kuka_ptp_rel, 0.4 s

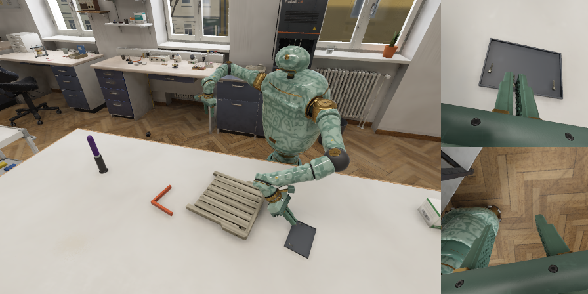R joints 133 80 -125 120 -119 100 -3, 412 -391 151, 0 0 -100, 17 -98 -1, 58. L joints 89 55 -103 87 116 -141 28, 450 493 53, -35 66 -67, 88 47 0, 6. Torso joints 248. Base. Camera 977 821 823, -39 -71 -58, -88 47 0

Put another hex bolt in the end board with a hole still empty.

L: PTP_REL {A1 -2.42, A2 2.15, A3 16.07, A4 -4.81, A5 -4.25, A6 18.61, A7 -21.50}
L: GRIP(0.1)
